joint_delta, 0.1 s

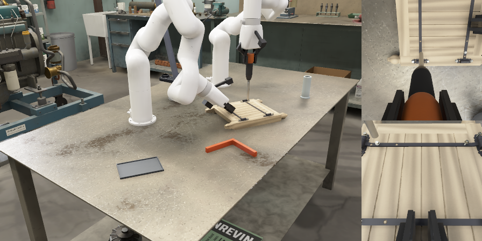R joints 51 32 -38 162 -48 -68 9, 374 -96 58, 38 65 -66, 86 -51 0, 14. L joints 132 -53 -68 121 -48 87 -133, 386 61 249, 1 -1 -100, -52 -86 1, 37. Camera 1088 -1303 596, -58 71 -39, 78 62 -3

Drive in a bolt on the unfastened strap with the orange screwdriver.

R500507503498503502501501 L502500495496498498496463
